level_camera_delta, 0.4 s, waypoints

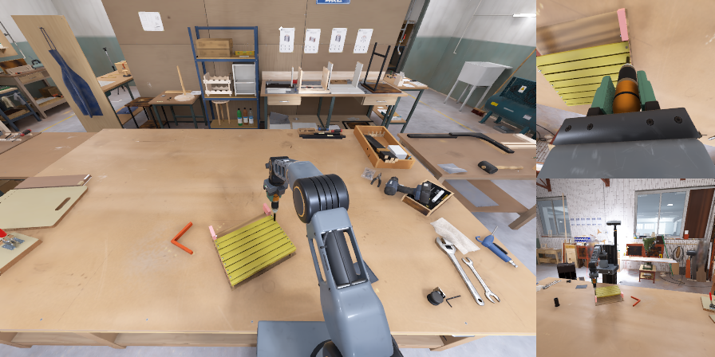R 27 625 622, -8 99 13, 86 0 52, 35. Base. Camera 1620, 0 64 76, 100 0 0

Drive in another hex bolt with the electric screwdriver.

R500500500500500500490
